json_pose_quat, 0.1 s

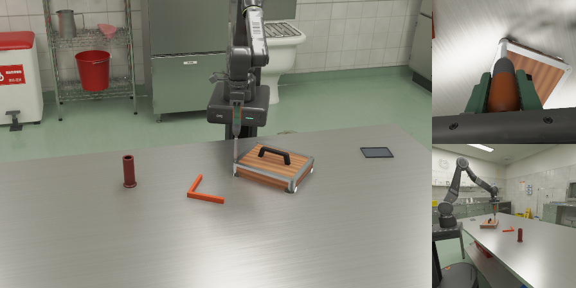R 530 37 230, 0 0 -100, -100 -5 0, 30. Base. Camera 2184 189 1005, -88 -12 -47, -14 99 1
{"arm": {"position": [0.530, 0.037, 0.230], "rotation": [0.002, -0.724, 0.690, 0.001], "gripper": 0.030}, "base": [0.000, 0.000, 0.000]}

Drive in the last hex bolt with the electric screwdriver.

{"arm": {"position": [0.530, 0.037, 0.229], "gripper": 0.000}}
